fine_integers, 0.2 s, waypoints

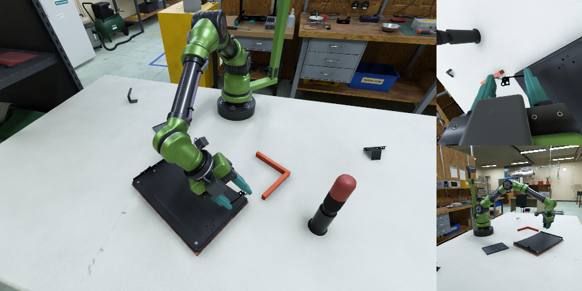R 437 -273 93, 29 52 -81, -11 -82 -56, 53. Camera 678 -441 542, -65 33 -69, 47 88 -2
43678,-27274,9307,-25265,2615,-3374,5283

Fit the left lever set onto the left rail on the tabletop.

44165,-30294,8717,-26683,66,-5211,4721
